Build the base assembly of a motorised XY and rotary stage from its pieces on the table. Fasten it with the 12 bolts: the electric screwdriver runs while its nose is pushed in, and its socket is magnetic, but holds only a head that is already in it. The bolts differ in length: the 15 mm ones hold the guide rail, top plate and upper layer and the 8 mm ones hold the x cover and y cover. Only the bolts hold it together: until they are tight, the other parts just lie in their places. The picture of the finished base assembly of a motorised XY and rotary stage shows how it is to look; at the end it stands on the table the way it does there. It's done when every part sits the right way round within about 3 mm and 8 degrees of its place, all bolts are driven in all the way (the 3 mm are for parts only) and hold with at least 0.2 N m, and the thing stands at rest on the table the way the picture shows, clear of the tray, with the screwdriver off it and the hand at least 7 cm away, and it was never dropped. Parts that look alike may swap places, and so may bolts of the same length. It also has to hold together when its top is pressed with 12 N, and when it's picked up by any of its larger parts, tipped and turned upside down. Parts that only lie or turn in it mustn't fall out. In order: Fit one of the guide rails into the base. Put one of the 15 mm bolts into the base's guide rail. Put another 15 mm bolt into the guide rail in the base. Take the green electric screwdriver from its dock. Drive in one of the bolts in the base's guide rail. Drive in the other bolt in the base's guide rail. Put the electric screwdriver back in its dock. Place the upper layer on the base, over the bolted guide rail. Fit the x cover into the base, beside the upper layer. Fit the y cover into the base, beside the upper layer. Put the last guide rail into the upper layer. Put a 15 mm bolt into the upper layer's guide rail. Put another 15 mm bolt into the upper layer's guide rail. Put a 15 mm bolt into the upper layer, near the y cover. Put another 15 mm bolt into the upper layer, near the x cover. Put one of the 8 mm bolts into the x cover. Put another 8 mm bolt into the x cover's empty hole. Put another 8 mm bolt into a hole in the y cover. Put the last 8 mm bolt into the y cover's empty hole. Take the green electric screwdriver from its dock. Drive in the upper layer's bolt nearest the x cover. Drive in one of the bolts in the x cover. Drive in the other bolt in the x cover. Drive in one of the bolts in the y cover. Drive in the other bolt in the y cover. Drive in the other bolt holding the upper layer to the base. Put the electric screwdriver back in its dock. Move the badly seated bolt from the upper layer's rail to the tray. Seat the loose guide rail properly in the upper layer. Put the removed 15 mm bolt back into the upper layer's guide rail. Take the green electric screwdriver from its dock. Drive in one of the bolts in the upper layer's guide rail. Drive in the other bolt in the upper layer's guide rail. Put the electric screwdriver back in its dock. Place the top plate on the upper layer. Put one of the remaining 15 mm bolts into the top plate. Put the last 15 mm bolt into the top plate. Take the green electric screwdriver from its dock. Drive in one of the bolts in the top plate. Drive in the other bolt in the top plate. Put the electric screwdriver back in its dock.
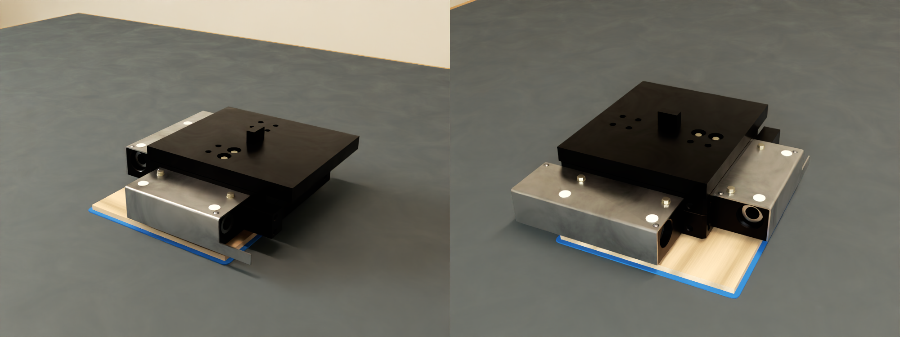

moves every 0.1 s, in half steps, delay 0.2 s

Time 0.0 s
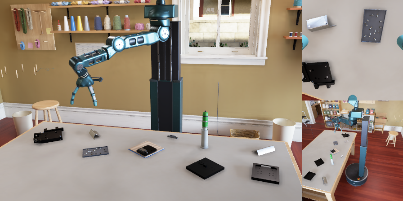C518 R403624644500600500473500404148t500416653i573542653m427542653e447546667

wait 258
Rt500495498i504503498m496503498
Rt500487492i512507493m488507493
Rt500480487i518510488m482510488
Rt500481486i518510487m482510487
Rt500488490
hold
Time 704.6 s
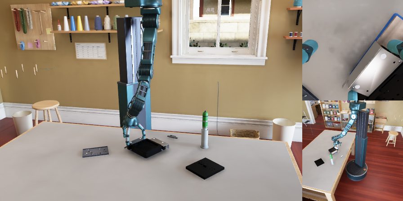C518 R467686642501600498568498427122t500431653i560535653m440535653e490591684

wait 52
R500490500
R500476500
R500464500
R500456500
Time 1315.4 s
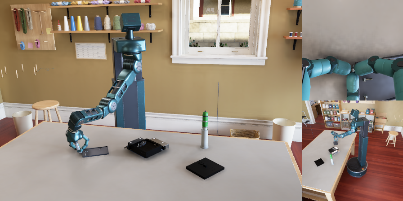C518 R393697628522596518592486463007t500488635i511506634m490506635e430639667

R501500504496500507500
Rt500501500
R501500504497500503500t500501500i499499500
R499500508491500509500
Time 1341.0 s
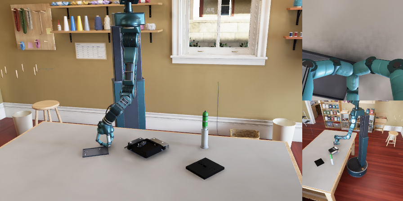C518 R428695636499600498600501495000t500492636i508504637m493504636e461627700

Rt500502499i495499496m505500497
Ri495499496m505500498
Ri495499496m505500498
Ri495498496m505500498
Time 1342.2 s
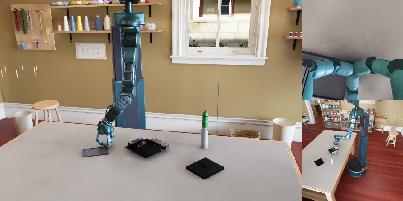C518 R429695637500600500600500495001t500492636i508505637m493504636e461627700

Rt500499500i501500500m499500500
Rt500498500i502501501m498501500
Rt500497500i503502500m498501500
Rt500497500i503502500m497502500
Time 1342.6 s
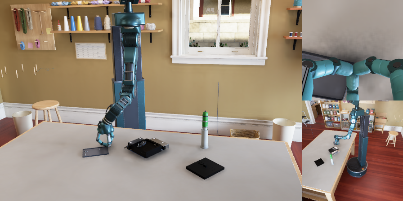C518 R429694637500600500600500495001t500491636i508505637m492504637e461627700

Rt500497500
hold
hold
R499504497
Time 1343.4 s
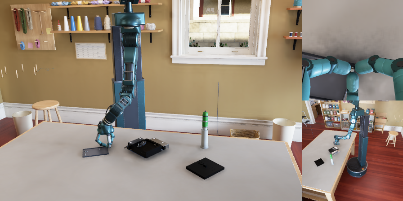C518 R429695637500600500600500495009t500487636i512507637m489506636e461627700

R500498500
hold
hold
hold
hold
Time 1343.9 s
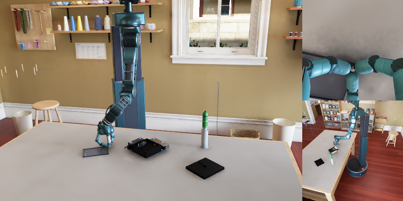C518 R429695637500600500600500495009t500487636i512507637m489506636e461627699

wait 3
Rt500503500i497498499m502499500
Rt500505500i495497499m504497500
hold
Rt500504500i496498500m504497500
Rt500501499i499499498m502499498
Rt500502498i496498496m504498496
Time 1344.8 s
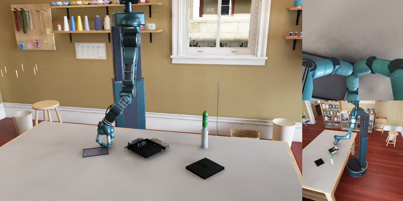C518 R429695637500600500600500495002t500491636i508505637m492505637e461627699

hold
Rt500503498i496498498m504498497
hold
R500498500
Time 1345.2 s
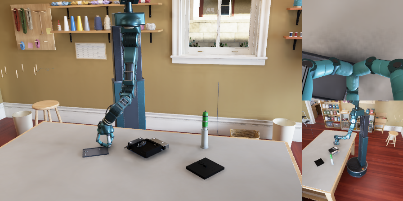C518 R429695637500600500600500495001t500492636i507504635m493504636e461627699

R500496500
R499492497
R499488497
R499486496
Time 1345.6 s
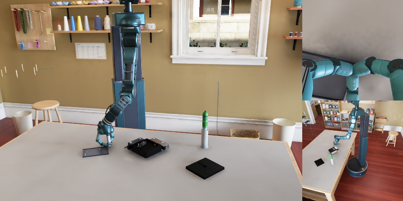C518 R429695637500600500600500495000t500492636i507504636m493504636e461627700

R499488497
R497492497
hold
hold
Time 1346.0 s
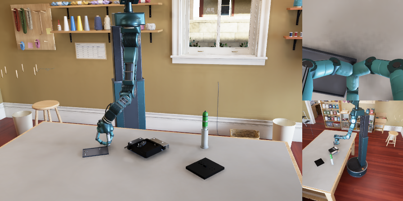C518 R428692636500600500600500495000t500492636i507504636m493504636e460627699

hold
hold
hold
hold
Rt500503498
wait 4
R502492501m503498498
R504474499500498500500i497498498
R518460502500488500500t500502499i498498499m502498499
R547458503500468500500i498498499
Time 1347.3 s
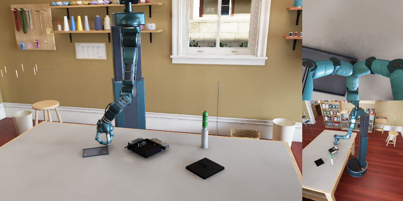C518 R428692636500600500600500495000t500492636i507504636m493504636e460627699

R574468506500448500500i499499499m502499499
R589478505500438500500i499499499
R593484506500436500500i499499499m501499499
R595486506501434498500t500501499m501499499
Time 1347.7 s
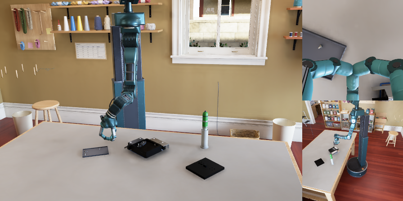C518 R437684636500600500599500515000t500492636i507504636m493504636e464629705

R593486506501434498500m501499499
R595486506501434498500
R593486506501436498500
R594486504499436497500i499499500
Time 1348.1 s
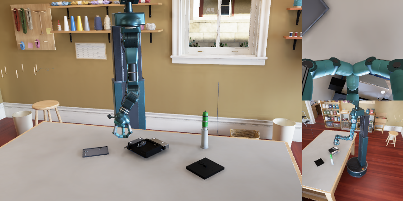C518 R456681637499600500581500558000t500492636i507504636m492504636e467631713

R589490505499438497500
R575500504501448498500
R554512503501462498500
R529526501501478498500
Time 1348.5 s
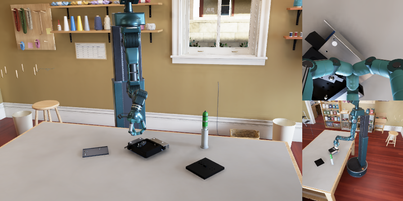C518 R475678638500600500547500588000t500492636i507504636m492504636e469631718

R512528502
R502518501
hold
hold
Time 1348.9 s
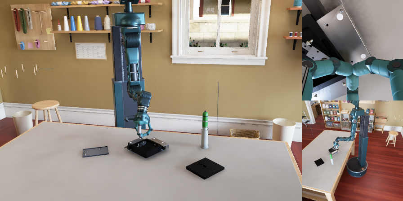C518 R483682639500600500530500595000t500492636i507504636m492504636e469631718

Ri500499500
Ri500499500
Ri500499500
Ri500499500
Ri500499500
Ri500499500
Ri500499500
Ri500499500
Ri500499500
Ri500499500
Ri500499500
R502502501i500499500
R503504499i500499500
R501506498i500499500
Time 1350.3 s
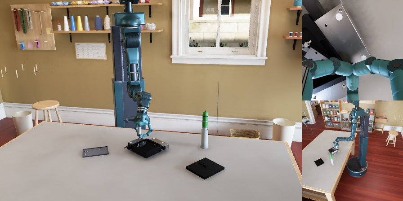C518 R483683639500600500530500595000t500492636i507504636m492504636e469631719

Ri500499500
R500502500i500499500
Ri500499500
Ri500499500
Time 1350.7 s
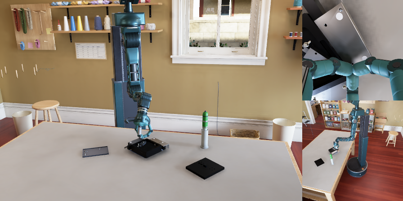C518 R483684639500600500530500595000t500492636i507504636m492504636e469631718

Ri500499500
Ri500499500
Ri500499500
R500504500i500499500
R500506500i500499500
Ri500499500
Ri500499500
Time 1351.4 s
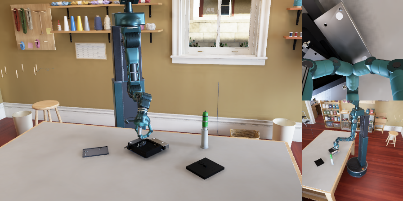C518 R483684639500600500530500595000t500492636i507504636m492504636e469631719

Ri500499500
Ri500499500
Ri500499500
R500502500i500499500
R500506500i500499500
Ri500499500
Ri500499500
Ri499499499m502499499
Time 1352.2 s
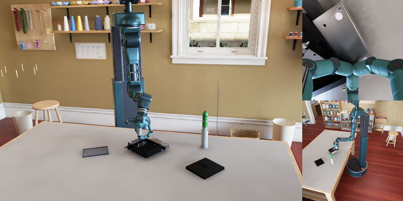C518 R483685639500600500530500595000t500492636i507504636m492504636e469631719

hold
hold
hold
R500502500
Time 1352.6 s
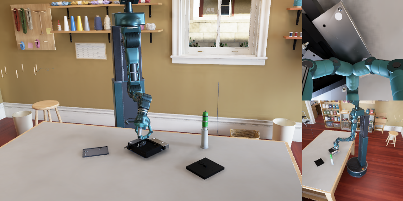C518 R483685639500600500530500595000t500492636i507504636m493504636e469631719

R500504500
hold
hold
hold
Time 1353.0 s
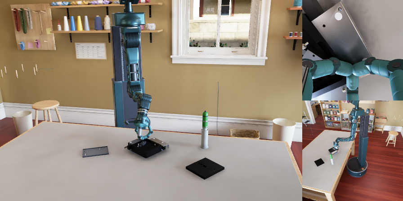C518 R483686639500600500530500595000t500492636i507504636m493504636e469631719

Rt500501500
hold
hold
hold
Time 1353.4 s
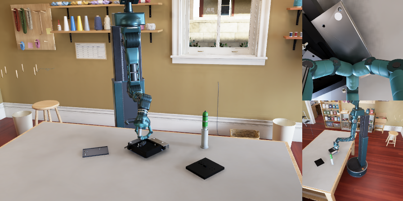C518 R483686639500600500530500595000t500492636i507504636m493504636e469631719

hold
Ri499499500
hold
hold
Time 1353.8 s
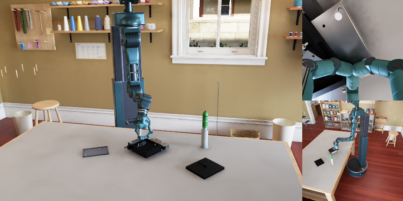C518 R483686639500600500530500595000t500493636i507504636m493504636e469631719

Ri500500499
Ri501500500m499500500
Rt500499500i502501500m499501500
Rt500497500i502501500m498501500
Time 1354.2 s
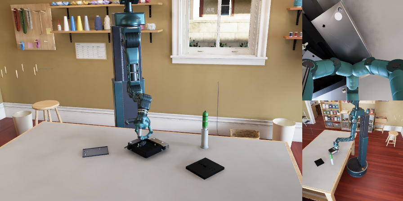C518 R483686639500600500530500595000t500493636i506504636m493504636e469631719

Ri502501500m498501500
Rt500498500m498501500
hold
Ri501501501
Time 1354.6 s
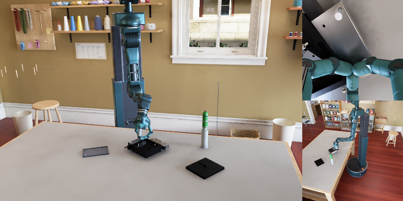C518 R483686639500600500530500595002t500490636i508505636m492505636e469631719

hold
R499500497
R501500498t500499500
R502500501
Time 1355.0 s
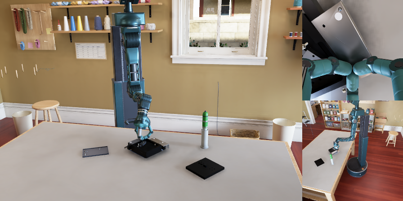C518 R483686639500600500530500595004t500490636i509505636m491505636e469631719

R501500503
R499500504
R497500501
R500500500t500498500i502501500m497501500
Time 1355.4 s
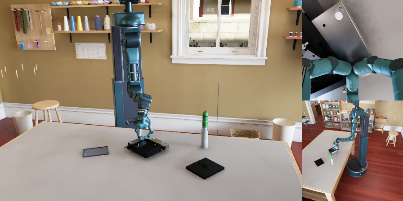C518 R483686639500600500530500595005t500489636i509505636m491505636e469631719

R501500498
Ri502501500
R500498500t500499500
R500494500t500498500i502501500m498501500
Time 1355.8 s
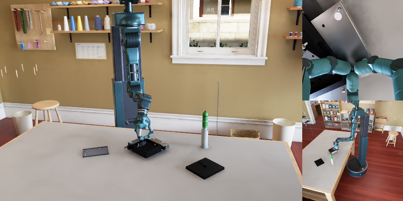C518 R483686639500600500530500595008t500487636i511506636m489506636e469631719

R500490500t500498500i502501500
R500486500t500498500i502501500m498501500
R500486500t500496500i503502500m497502500
R500488500
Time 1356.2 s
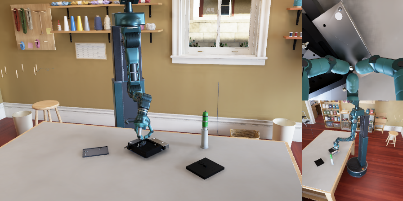C518 R483685639500600500530500595012t500485636i513507636m487507636e469631719

R500492500
hold
hold
hold
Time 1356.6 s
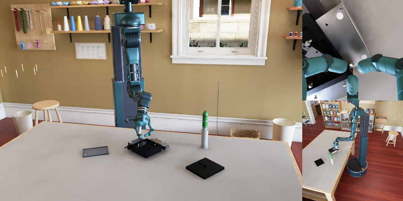C518 R483682639500600500530500595019t500481636i515509636m485509636e469631719

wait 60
R498498499
R490490499500502500500
R475482498499504502500
R448488493501510503500
R419502490503514503500
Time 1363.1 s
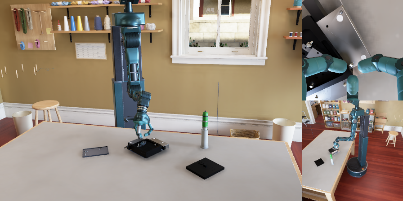C518 R482681639500600500531500595020t500481636i516509636m484509636e469631718

R403510487503518503500
R399512487503518505500
R397512487503518505500
R397514487503518505500
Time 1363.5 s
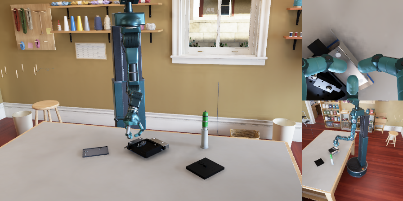C518 R465681637499600502541499591020t500481636i516509636m484509636e468631717

R397514487503518505500
R397512487502518507500
R395510486502518507500
R398512485503518505500
